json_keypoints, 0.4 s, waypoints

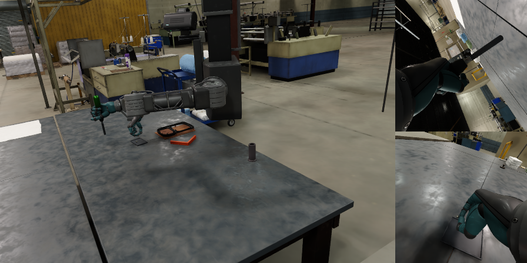R 569 -333 55, -22 25 -94, 75 66 0, 0, tips 18 39 106, 19 52 108, 7 44 65, -10 42 58. L 680 63 333, 58 81 -11, -81 58 0, 0, tips 35 -64 103, 20 -38 68, 5 -37 67, -9 -34 61. Base. Camera 30 1483 772, 7 -93 -36, -100 -4 -8
{"right": {"points": [595.7, -363.4, 167.5, 561.2, -339.5, 54.6, 576.2, -326.3, 54.6], "thumb": [17.8, 39.2, 106.1], "index": [19.1, 51.9, 107.9], "middle": [6.8, 44.3, 65.1], "ring": [-9.9, 42.3, 57.8]}, "left": {"points": [610.6, -34.2, 346.3, 672.0, 68.5, 332.7, 688.2, 56.8, 332.7], "thumb": [35.2, -63.9, 102.9], "index": [19.6, -37.7, 67.6], "middle": [5.0, -36.8, 67.4], "ring": [-9.4, -33.8, 61.3]}, "base": [0.0, 0.0, 0.000]}

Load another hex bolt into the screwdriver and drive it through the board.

{"right": {"points": [583.4, -245.2, 186.2, 553.7, -214.6, 73.6, 570.9, -204.5, 73.6], "thumb": [18.3, 42.6, 104.5], "index": [19.7, 48.8, 105.9], "middle": [6.7, 44.3, 65.9], "ring": [-9.9, 42.3, 57.7]}, "left": {"points": [563.5, 52.1, 300.5, 626.0, 140.4, 247.5, 642.2, 130.4, 253.8], "thumb": [34.3, -64.5, 102.8], "index": [20.2, -46.6, 56.6], "middle": [5.3, -45.9, 58.5], "ring": [-9.5, -40.9, 54.4]}}
